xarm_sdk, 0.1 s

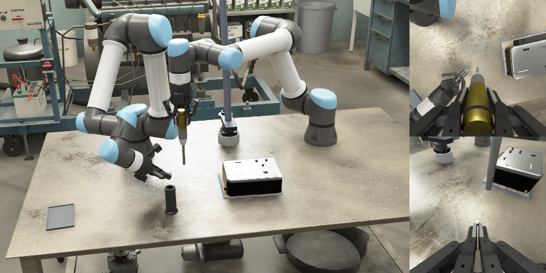R 389 -315 72, -35 70 -62, 89 46 1, 2. L 369 -240 288, 1 0 -100, 26 96 1, 37. Camera 2127 -376 1045, -90 11 -43, 14 99 -3
right.set_servo_cartesian([389.1, -315.5, 71.5, 178.8, -51.6, 118.3])
right.set_gripper_position(20)
left.set_servo_cartesian([369.2, -240.1, 288.3, 179.6, 0.7, 164.8])
left.set_gripper_position(365)

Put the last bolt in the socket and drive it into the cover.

right.set_servo_cartesian([380.3, -282.4, 75.4, 179.7, -54.5, 111.0])
right.set_gripper_position(0)
left.set_servo_cartesian([369.4, -240.1, 289.6, 179.6, 0.7, 164.8])
left.set_gripper_position(268)
